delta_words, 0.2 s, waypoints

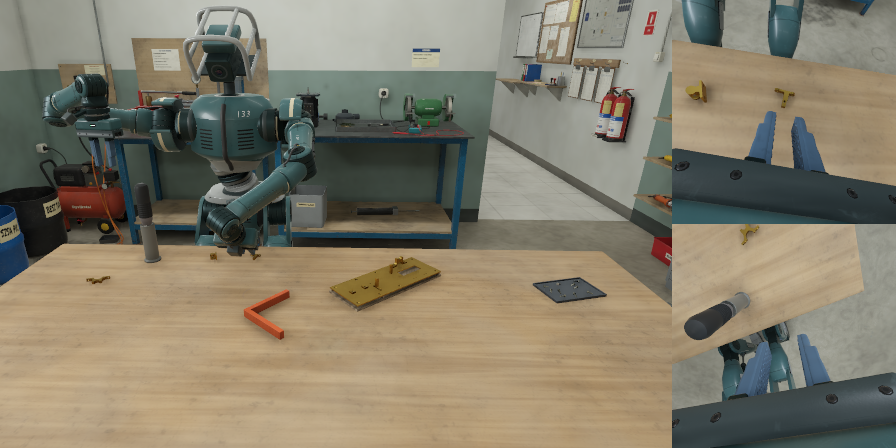R -658 301 1250, 0 100 0, -98 0 18, 32. L -251 532 1153, 10 68 72, 99 0 -14, 20. Base. Camera 1347, 0 37 93, 100 0 0

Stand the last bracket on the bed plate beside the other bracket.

R right 0 L down 8 away 8 tipaway 1 cw 2 B500500500
